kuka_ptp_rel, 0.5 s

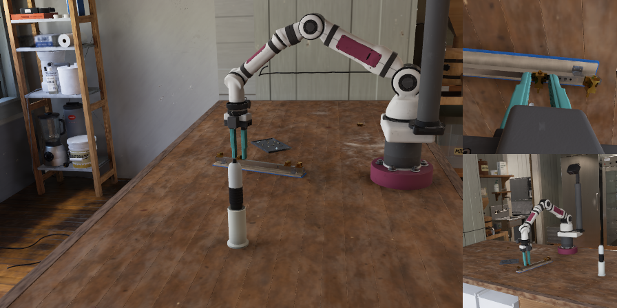R joints 8 55 75 -16 59 -97, 491 -69 41, -1 1 -100, 96 -29 -1, 24. Camera 206 1356 516, 20 -93 -31, -98 -20 -4

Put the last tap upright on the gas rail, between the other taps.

PTP_REL {A1 2.34, A2 -3.55, A3 -0.50, A4 -0.54, A5 4.62, A6 -1.65}
GRIP(35.5)
